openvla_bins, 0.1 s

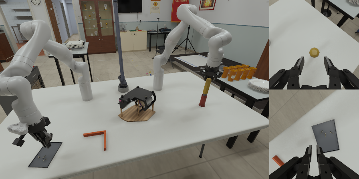R -425 257 655, 9 87 48, -94 -9 33, 13. L 520 -84 952, 26 55 80, 86 24 -45, 55. Camera 1410, -1 -87 -49

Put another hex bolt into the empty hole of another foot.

121 140 129 129 136 136 39 128 128 128 128 128 128 163
